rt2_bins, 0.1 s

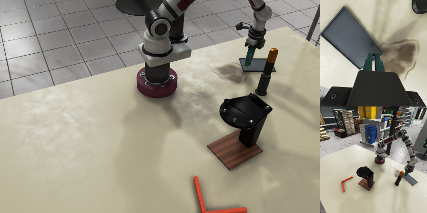R 60 419 34, -3 -1 -100, 36 -93 -1, 6. Camera 937 -445 871, -65 32 -69, 42 91 2

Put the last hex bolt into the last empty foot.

0 133 114 135 125 136 138 236
